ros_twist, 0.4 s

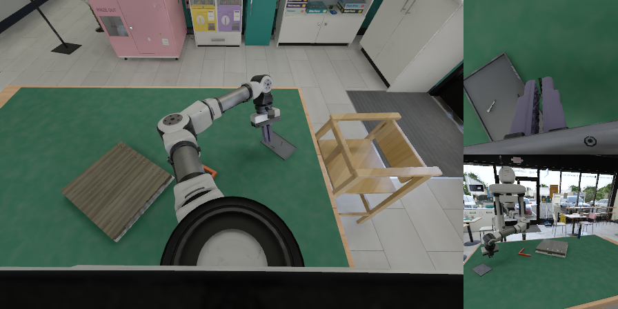R 702 -151 92, -48 -21 -85, -41 91 0, 6. Base. Camera 239 1 702, 53 0 -85, 1 -100 0

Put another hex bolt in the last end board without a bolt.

twist: {linear: {x: -0.055, y: 0.208, z: 0.005}, angular: {x: 0.32, y: -0.46, z: 0.88}}
gripper: {position: 0.000}
cmd_vel: {linear: {x: 0.000, y: 0.000}, angular: {z: 0.000}}
